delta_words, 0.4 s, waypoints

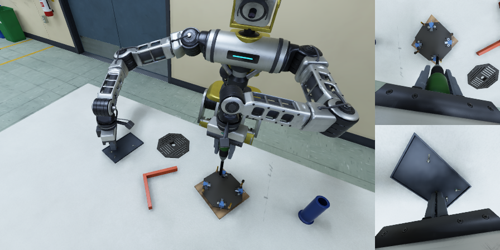R -289 643 545, -4 100 -1, 21 0 -98, 2. L 139 503 414, 6 100 -2, -88 6 48, 36. Base. Camera 658, 3 68 73, 100 -4 0

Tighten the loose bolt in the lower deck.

R right 22 up 27 near 9 tipaway 0 open 3 L down 1 tipleft 1 close 10 B500500500
